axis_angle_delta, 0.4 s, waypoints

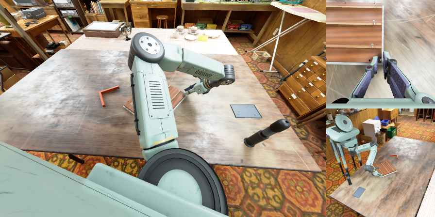R 742 37 799, 19 59 -78, 95 -31 0, 12. Base. Head 19 53. Camera 226 24 1288, 56 19 -80, 32 -95 0

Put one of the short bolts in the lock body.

position: -0.2 -0.3 -0.3; rotation: 0.95 -0.32 -0.03 27.7
